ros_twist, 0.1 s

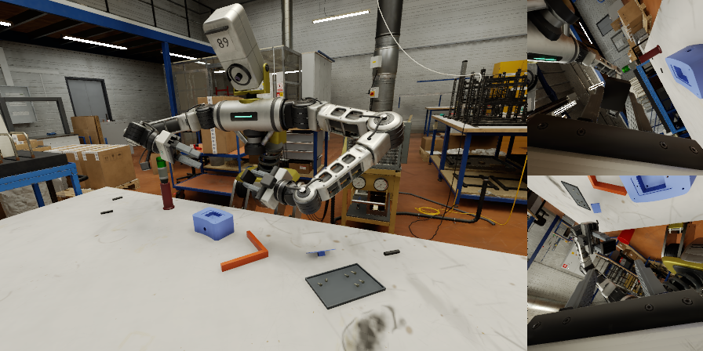R 341 -48 245, -31 85 -42, -56 -52 -64, 62. L 300 125 184, -30 -95 8, 67 -27 -69, 36. Base. Camera 934 491 406, -86 -44 -28, -44 90 -5

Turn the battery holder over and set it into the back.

right_twist: {linear: {x: 0.000, y: 0.000, z: 0.000}, angular: {x: 0.00, y: 0.00, z: 0.00}}
right_gripper: {position: 0.062}
left_twist: {linear: {x: 0.025, y: -0.190, z: 0.051}, angular: {x: -0.62, y: 0.04, z: 1.02}}
left_gripper: {position: 0.026}
cmd_vel: {linear: {x: 0.000, y: 0.000}, angular: {z: 0.00}}
